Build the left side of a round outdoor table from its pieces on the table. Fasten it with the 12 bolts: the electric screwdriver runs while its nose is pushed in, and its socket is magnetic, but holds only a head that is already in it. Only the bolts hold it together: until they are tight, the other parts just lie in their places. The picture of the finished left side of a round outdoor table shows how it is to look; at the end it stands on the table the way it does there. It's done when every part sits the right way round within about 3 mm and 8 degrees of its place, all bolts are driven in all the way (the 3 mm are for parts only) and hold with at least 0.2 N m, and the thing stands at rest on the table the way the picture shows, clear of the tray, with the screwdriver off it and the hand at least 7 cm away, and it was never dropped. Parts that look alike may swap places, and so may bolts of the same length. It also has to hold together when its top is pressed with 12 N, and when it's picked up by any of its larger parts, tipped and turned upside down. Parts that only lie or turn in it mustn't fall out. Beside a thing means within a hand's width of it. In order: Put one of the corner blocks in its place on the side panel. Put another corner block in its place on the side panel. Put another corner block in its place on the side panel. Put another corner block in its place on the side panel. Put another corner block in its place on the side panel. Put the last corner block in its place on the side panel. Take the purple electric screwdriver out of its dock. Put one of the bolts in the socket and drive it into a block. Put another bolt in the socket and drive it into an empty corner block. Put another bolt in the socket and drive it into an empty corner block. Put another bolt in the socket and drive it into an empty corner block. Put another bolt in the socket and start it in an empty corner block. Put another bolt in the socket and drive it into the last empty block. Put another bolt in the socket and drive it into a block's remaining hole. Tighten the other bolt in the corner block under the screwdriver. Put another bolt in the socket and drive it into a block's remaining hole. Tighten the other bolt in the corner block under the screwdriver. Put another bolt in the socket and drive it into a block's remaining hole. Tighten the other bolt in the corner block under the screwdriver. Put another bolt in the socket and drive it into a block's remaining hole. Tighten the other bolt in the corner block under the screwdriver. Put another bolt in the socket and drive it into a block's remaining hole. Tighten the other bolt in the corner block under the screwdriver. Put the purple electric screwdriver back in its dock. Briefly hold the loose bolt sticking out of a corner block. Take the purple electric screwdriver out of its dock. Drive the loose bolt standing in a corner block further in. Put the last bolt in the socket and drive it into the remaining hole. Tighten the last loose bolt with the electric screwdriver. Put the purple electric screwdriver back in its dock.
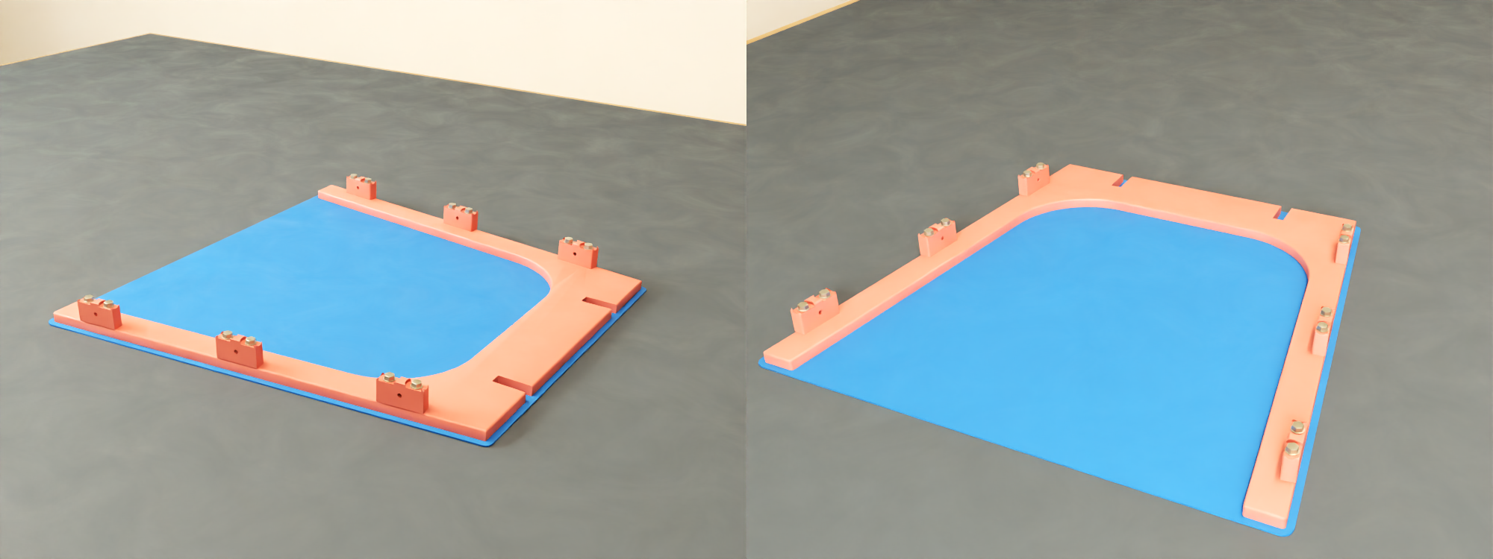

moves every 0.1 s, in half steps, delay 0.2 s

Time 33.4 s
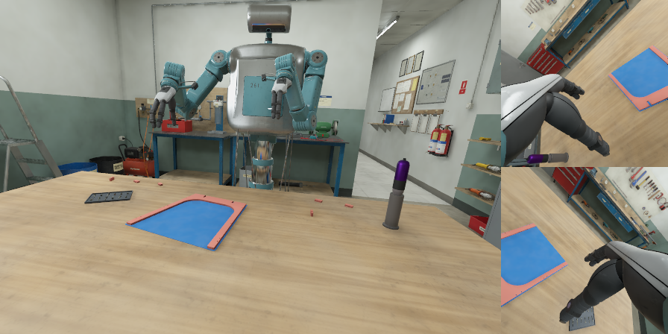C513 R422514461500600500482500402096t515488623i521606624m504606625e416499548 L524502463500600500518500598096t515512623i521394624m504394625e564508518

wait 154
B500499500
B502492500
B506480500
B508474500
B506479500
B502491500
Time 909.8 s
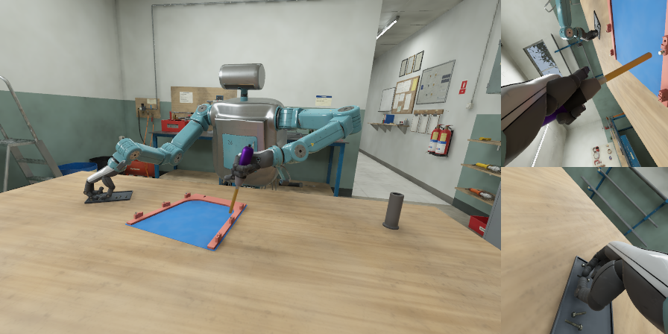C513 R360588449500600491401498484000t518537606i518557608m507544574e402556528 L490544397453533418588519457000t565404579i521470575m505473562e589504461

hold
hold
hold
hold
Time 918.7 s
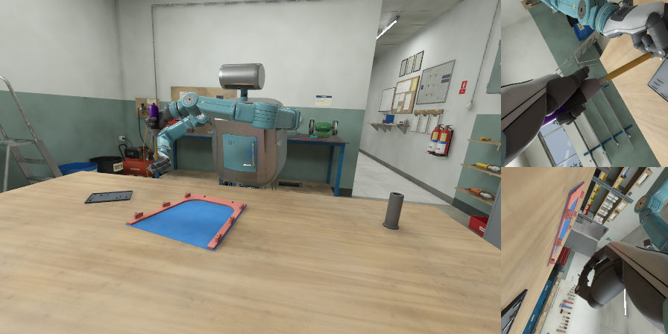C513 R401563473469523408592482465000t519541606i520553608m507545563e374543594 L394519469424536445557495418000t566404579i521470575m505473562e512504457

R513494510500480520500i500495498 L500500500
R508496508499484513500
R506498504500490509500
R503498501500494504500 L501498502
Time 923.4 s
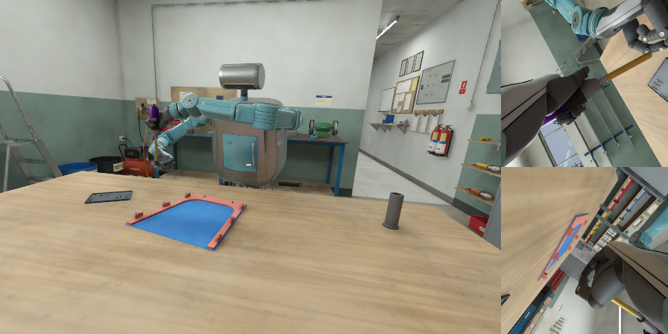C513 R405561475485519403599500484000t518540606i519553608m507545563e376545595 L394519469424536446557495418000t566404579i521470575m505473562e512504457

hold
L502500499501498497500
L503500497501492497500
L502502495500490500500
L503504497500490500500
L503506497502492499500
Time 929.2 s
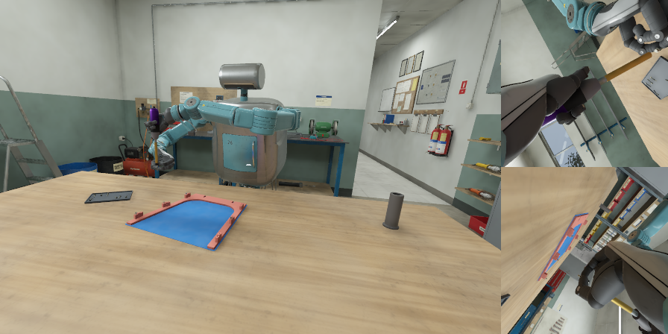C513 R405561475485519403599500484000t518540606i519553608m507545563e376545595 L395521468429536439564495423000t566404579i521470575m505473562e512508457

L503508501
R501498502 L500506500
L498504501
L498504501
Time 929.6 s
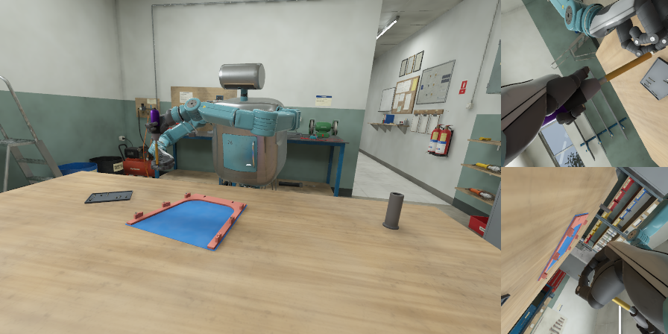C513 R405561475485519403599500484000t518540606i519553608m507545563e376545595 L396523468429536439564495423000t566404579i521470575m505473562e512509457

L501504502
hold
L500500500
L500500500
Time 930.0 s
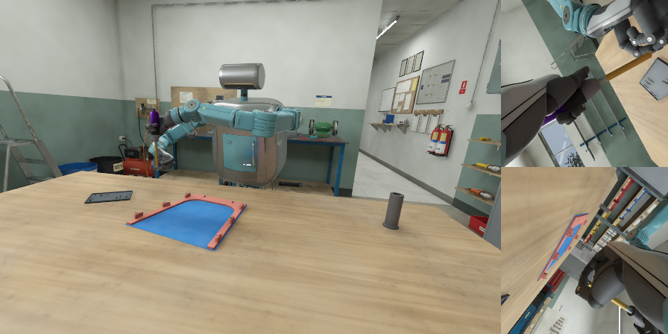C513 R405561475485519403599500484000t518540606i519553608m507545563e375544595 L396524468429536439564495423000t566404579i521470575m505473562e512510457

hold
L501502502
hold
L498502501
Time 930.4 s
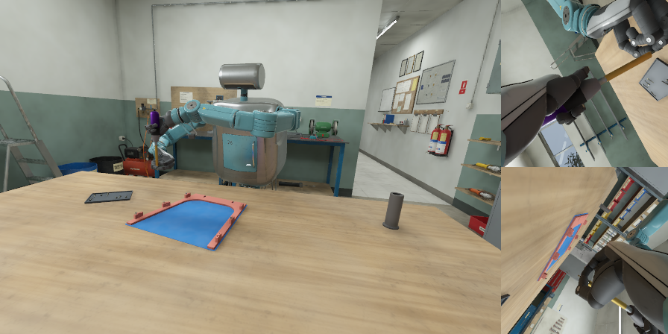C513 R405561475485519403599500484000t518540606i519553608m507545563e375545595 L395524468429536439564495423000t565404579i521470575m505473562e512510457

L500498500
hold
hold
hold
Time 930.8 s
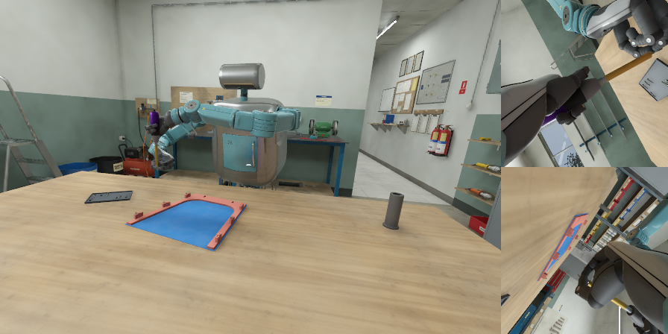C513 R405561475485518403599500484000t518540606i519553608m507545563e376545595 L395524468429536439564495423000t566404579i521470575m505473562e512510457

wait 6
L503496501
hold
L501496502
hold
hold
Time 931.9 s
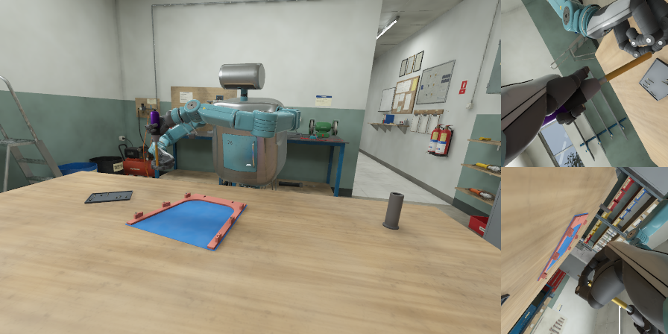C513 R405561475485519403599500484000t518540606i519553608m507545563e375545595 L396524468429536439564495423000t566404579i521470575m505473562e512510457

L500498500
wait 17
Rt500503498i500498499
Rt500501500i500499500
Rt500499500i500501500
Rt500498500i500502500
Rt500497500i500503500
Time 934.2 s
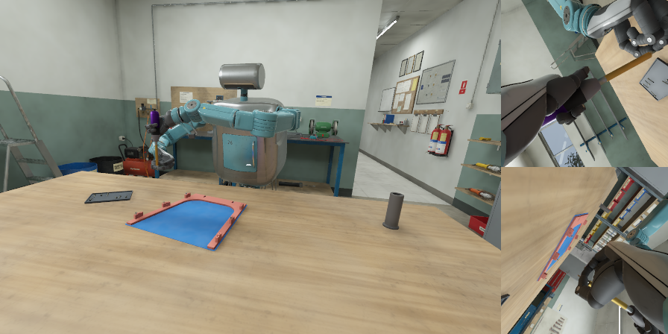C513 R405561475485519403599500484000t518540606i519553608m507545563e375545595 L396524468429536439564495423000t566404579i521470575m505473562e512510457

Rt500493501i499507500m500499503
Rt500493500i499507499m500499506
Rt500495500i499505500
Rm500500506
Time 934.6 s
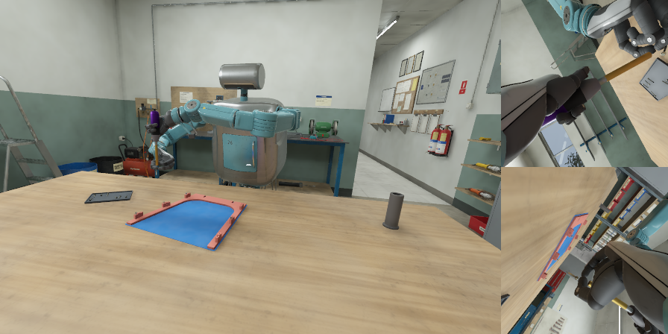C513 R405561475485519403599500484000t518536607i518558608m507544564e375544595 L396524468429536439564495423000t566404579i521470575m505473562e512510457

Rm499500506
Rm500500502 L501496502
Rm500500502 L501494502
Rm500500502 L503488501
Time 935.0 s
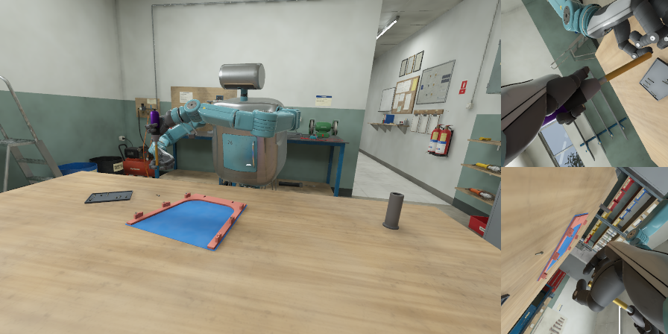C513 R405561475485519403599500484005t518532607i518561608m506544572e375545595 L396524468429536439564495423000t566404579i521470575m505473562e512510457

R501502502 L504482500
R502502505 L514480496
R502500510 L529480492
R503498521 L549486483501498497500
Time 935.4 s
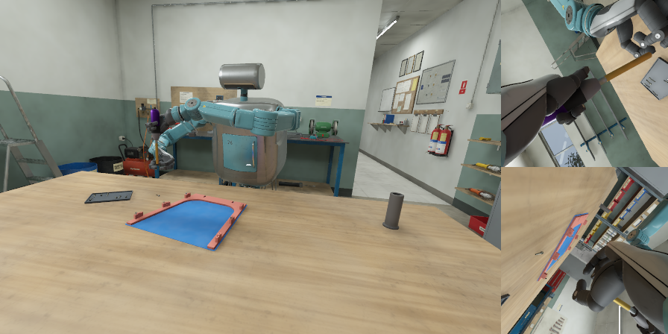C513 R405561475485519403599500484005t518532607i518561608m506544574e376545595 L396521468429536439564495423000t566404579i521470575m505473562e513508457

R505498531501502497500 L566496475
R503498536499506494500t500503500i501498500 L578508470502498499500
R501498532500512489500t500503499i501497499 L588518467502496499500
R494502522500518485500t500505498i501495498m500500497 L595522467
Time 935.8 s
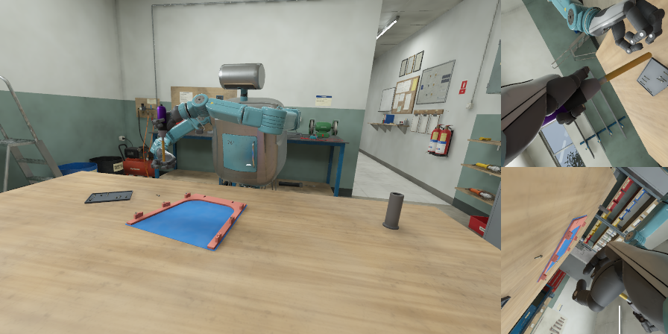C513 R406561480484519403599498483005t518532607i518561608m506544574e377543602 L408519464430537439564495423000t566404579i521470575m505473562e526508452

R489504509500522480500t500505497i500495497 L596522466499498498500
R484506498499524478500i500496498m500500497 L596522464499496498500
R483508492500526476500t500503499i500497499m500500497 L596522466
R484510489500528476500m500500497 L595522467
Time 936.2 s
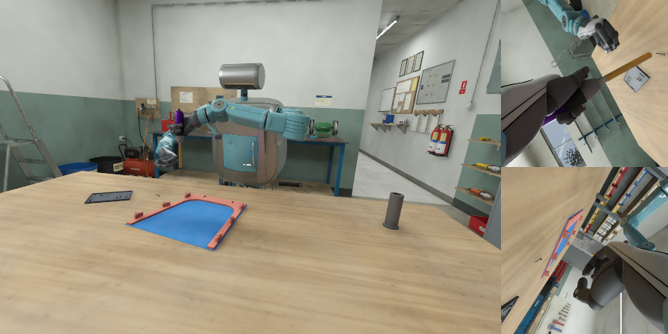C513 R404562484473522406594486470000t518538604i519556606m506544571e380543606 L428523457431536437566495425000t566404579i521470575m505473562e547511449

R484508489500528476500t500502500i500498500m500500497 L594522465502498499500
R483508490499528474500t500502500i500498500m500500497 L593524463502496499500e600490523
R483506490499528474500t499497502i499503502m500500506 L592522466
R484504489500528476500 L593522468501496497500
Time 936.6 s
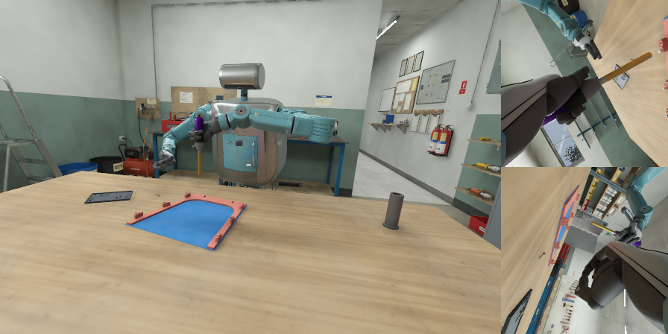C513 R399564482459528413582470452000t518540604i519554606m506544568e380545604 L448528449432536436567495426000t566404579i521470575m505473562e570511452

R484504489500528476500t500497502 L595522469
R482506488500528476500i500501501 L590522471
R480506489500526476500 L576516475502498499500
R482506488500526476500 L556512479e546486534
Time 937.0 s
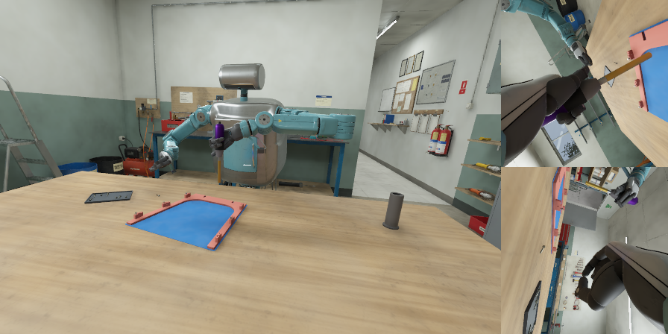C513 R395565480448537423563456437000t518537606i518557607m506543574e381549601 L469533442434537434569495428000t566404579i521470575m505473562e589507461

R482508488500528476500 L537508486502498499500
R482508488500528476500 L522502490
R482508488499528474500e516530473
R482506488499528474500
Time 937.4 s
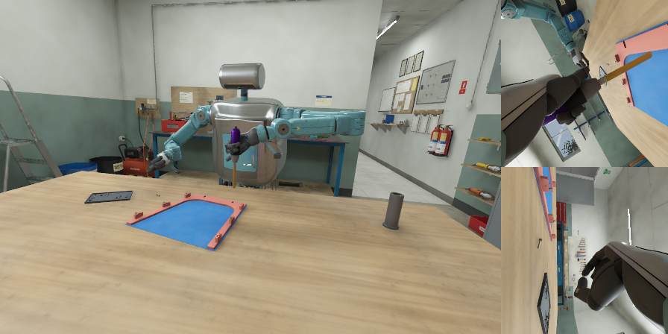C513 R391568478441547434540446426000t518537606i519557608m506544574e385556596 L480535438435537434570495428000t566404579i521470575m505473562e597506467

R480506489500528476500
R479506487500526476500
R479506487500526476500
R479504487500528476500
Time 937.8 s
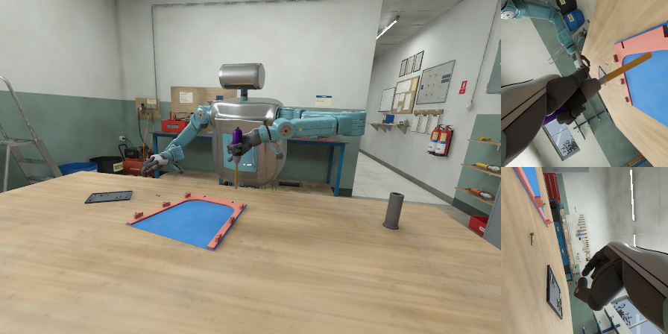C513 R386570476439559446514441420000t518537606i519557608m506544574e389562590 L480535438435537434570495429000t566404579i521470575m505473562e597506467

R479504487500528476500
R479506487499528474500
R480506489499528474500
R478506490500528476500
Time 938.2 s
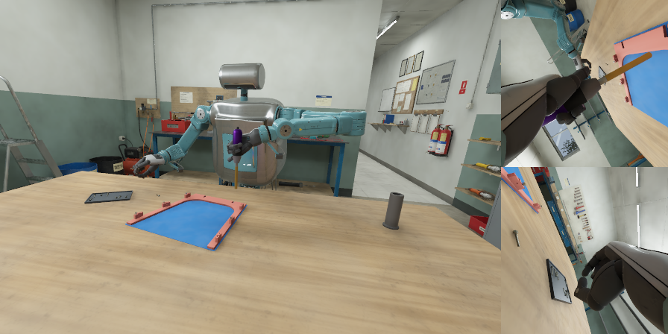C513 R382571474442570459486441420000t518537606i519557608m506544574e394568581 L480535438435537434570495429000t566404579i521470575m505473562e597506467

R478504490500528476500
R477502488500528476500
R475502487500526476500e512506449
R476502486502526475500
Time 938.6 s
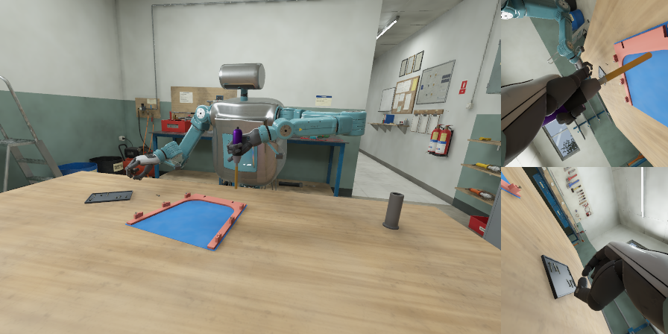C513 R377573472449580470459446426000t518537606i519557608m506544574e400572571 L480535438435537434570495429000t566404579i521470575m505473562e597506467

R477500488500528476500
R480500489500528476500
R478502490500528476500
R477504488500528476500
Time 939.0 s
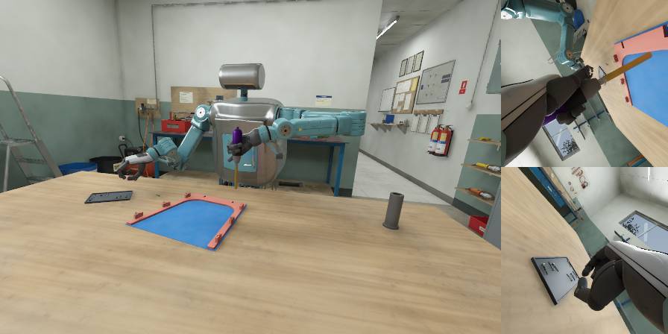C513 R373574470459589480436456437000t518537606i519557608m506544574e403573560 L480535438435537434570495429000t566404579i521470575m505473562e597506467

R477506488499528474500
R478508490499526474500
R477510493500526476500
R476512491500528476500
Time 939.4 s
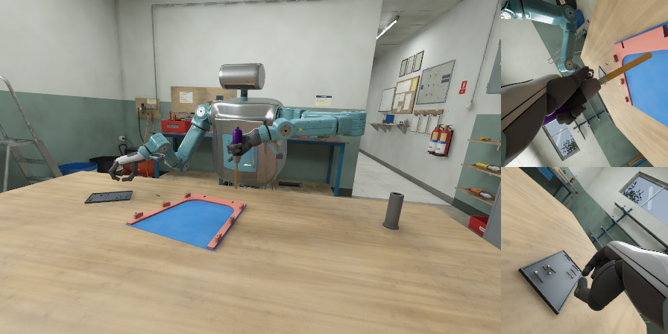C513 R369575468474596487417471452000t518537606i519557608m506544574e406571549 L480535438435537434570495429000t566404579i521470575m505473562e597506467

R478512490500528476500
R481512491501524478500e494478466
R482512493500522480500e481476478
R482510495500518485500
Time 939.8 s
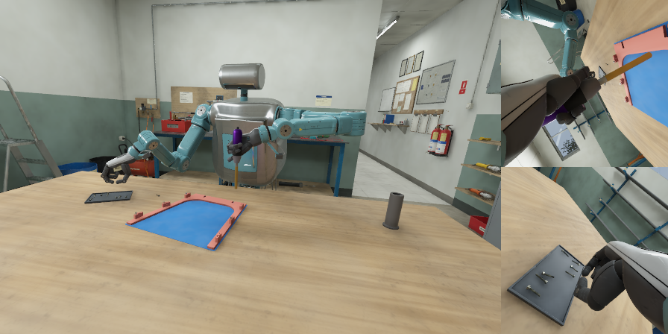C513 R365578466490599491405488470000t518537606i519557608m506544574e407567540 L480535438435537434570495429000t566404579i521470575m505473562e597506467

R489508496500512489500
R495504498
R497502499499502498500
hold
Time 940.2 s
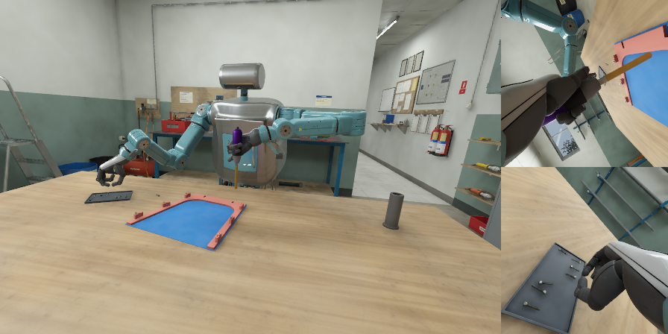C513 R362580465499600491402498481000t518537606i519557608m506544574e405564537 L480535438435537434570495429000t566404579i521470575m505473562e597506467

hold
hold
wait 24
L503500497
L507502490
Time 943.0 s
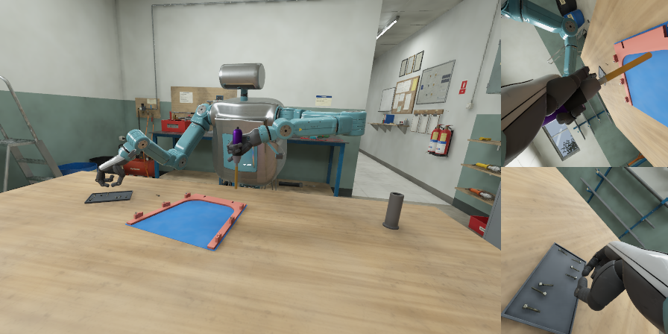C513 R362580465500600491402498481000t518537606i519557608m506544574e405564537 L480535438435537434570495429000t566404579i521470575m505473562e597506467

L512506482
L516510473499500498500
L519512468
L519514468
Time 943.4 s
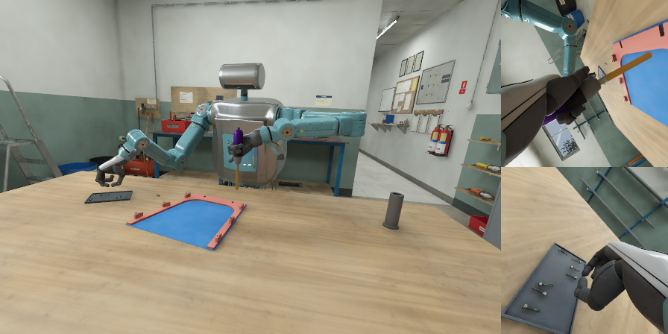C513 R362580465500600491402498481000t518537606i519557608m506544574e405564537 L482536435435537434570495429000t566404579i521470575m505473562e598508468

L515514476
L511512484
L506508493
L501504497
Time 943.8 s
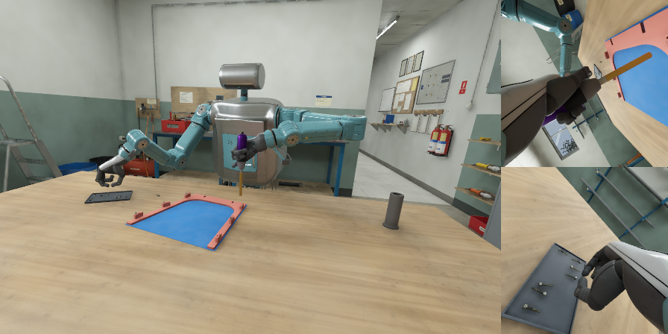C513 R362580465500600491402498481000t518537606i519557608m506544574e405564537 L485540429435537434570494429000t566404579i521470575m505473562e598511469

L502502499
hold
hold
hold
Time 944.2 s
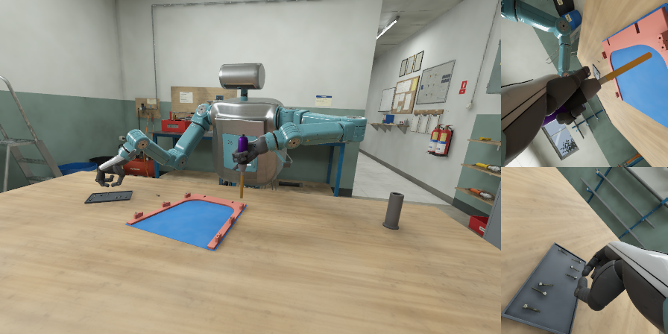C513 R362580465500600491402498481000t518537606i519557608m506544574e405564537 L486541428435537433570494429000t566404579i521470575m505473562e598512469

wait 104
R505496502500498500500
R511492504500494500500
R522486506497490499500e496506511
R536478506495484498500
